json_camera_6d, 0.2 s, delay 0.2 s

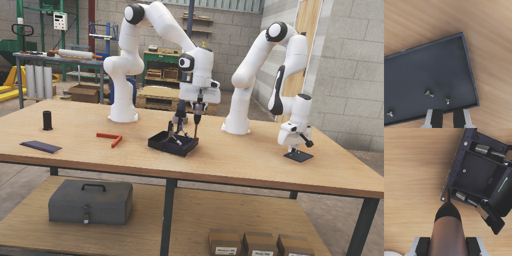R 32 -99 1388, -11 95 28, -99 -11 -1, 37. L 521 111 1468, -10 95 29, -89 4 -45, 11. Camera 527, 10 -95 -30
{"right": {"position": [0.032, -0.099, 1.388], "rotation": [-0.025, 0.279, -0.960, -0.994, -0.111, -0.006], "gripper": 0.037}, "left": {"position": [0.521, 0.111, 1.468], "rotation": [0.444, 0.310, -0.841, -0.890, 0.044, -0.454], "gripper": 0.011}}

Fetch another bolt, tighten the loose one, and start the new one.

{"right": {"position": [0.031, -0.095, 1.390], "rotation": [-0.025, 0.277, -0.961, -0.994, -0.109, -0.006], "gripper": 0.027}, "left": {"position": [0.521, 0.111, 1.468], "rotation": [0.444, 0.310, -0.841, -0.890, 0.044, -0.454], "gripper": 0.011}}
